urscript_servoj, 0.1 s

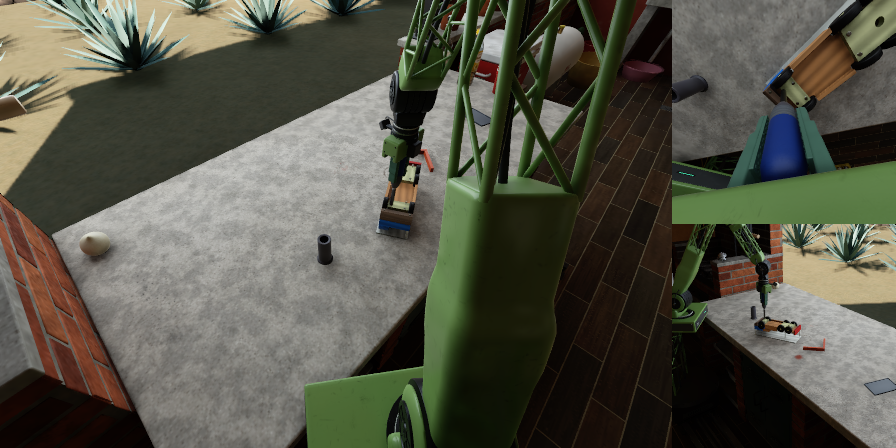R joints 7 24 126 -1 32 -44, 645 -76 203, -2 0 -100, 61 -79 -1, 32. Torso joints 580. Base. Head -8 48. Camera 18 184 740, 66 -9 -74, -14 -99 0
servoj([0.1283, 0.4103, 2.1916, -0.0107, 0.5559, -0.7732])
rq_move(176)
set_torso([0.580])
set_base([0.000, 0.000, 0.0000])
set_head([-0.1381, 0.8382])

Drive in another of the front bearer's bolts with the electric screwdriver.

servoj([0.1262, 0.4149, 2.1947, -0.0272, 0.5480, -0.7570])
rq_move(255)
set_base([0.000, 0.000, -0.0001])
set_head([-0.1363, 0.8384])
